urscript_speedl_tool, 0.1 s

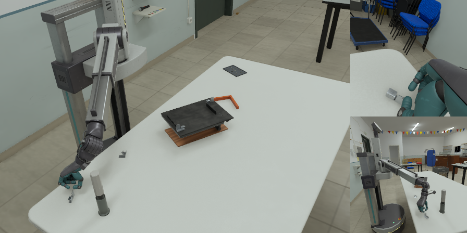R -491 1063 1013, 0 96 -26, -100 1 5, 1, tips 18 33 104, 18 63 105, 7 37 87, -8 31 78, -18 32 70. Base. Camera 1103, -3 57 82, 100 4 0

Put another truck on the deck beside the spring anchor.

speedl(in_tool([0.001, 0.001, 0.023, 0.00, 0.00, 0.00]), a=5)
rq_move(251)
set_thumb([0.000, 0.000, 0.000])
set_index([0.000, 0.000, 0.000])
set_middle([0.000, 0.000, 0.000])
set_ring([0.000, 0.000, 0.000])
set_little([0.000, 0.000, 0.000])
set_base([0.000, 0.000, 0.00])
